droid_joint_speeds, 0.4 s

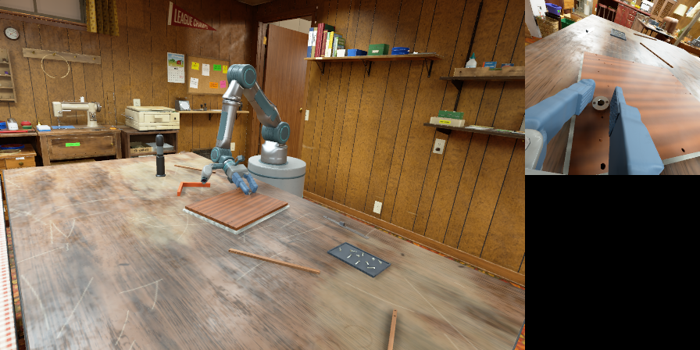R joints -9 42 127 99 64 11, 460 294 799, 7 92 -39, 100 -7 3, 29. Torso joints 54. Base. Camera 1208 1194 1213, -65 -71 -28, -75 66 7

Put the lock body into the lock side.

[0.01, -0.08, 0.00, -0.04, -0.01, 0.09, 0.60, 0.000, 0.000, 0.000, 0.000]
